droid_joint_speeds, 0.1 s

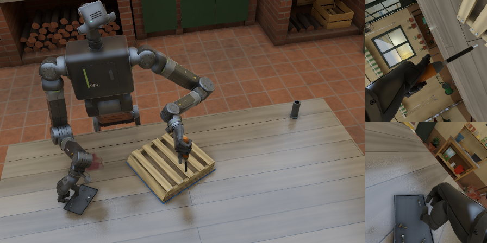R joints 19 6 -24 94 -27 -105 82, 459 -219 23, 3 -2 -100, 38 -93 3, 2, tips 17 34 106, 18 60 108, 7 43 74, -10 41 66, -21 39 60. L joints 17 54 -26 127 -6 -67 -18, 495 365 240, 58 75 -31, -78 63 8, 0, tips 66 -96 78, 22 -30 72, 6 -28 61, -11 -27 54, -28 -40 69. Torso joints 324. Base. Camera 1534 163 1415, -72 10 -68, 18 98 -4

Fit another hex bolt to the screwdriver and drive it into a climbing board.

[0.11, -0.11, 0.01, -0.26, -0.18, -0.14, 0.22, 0.98, 0.000, 0.000, 0.000, 0.000, 0.000, 0.000, 0.000, 0.000, 0.000, 0.000, 0.000, 0.000, 0.000, 0.000, 0.000, -0.12, 0.01, 0.01, -0.09, -0.10, 0.13, 0.07, 1.00, 0.000, 0.000, 0.000, 0.000, 0.000, 0.000, 0.000, 0.000, 0.000, 0.000, 0.000, 0.000, 0.000, 0.000, 0.000, 0.001, 0.000, 0.000, 0.00]
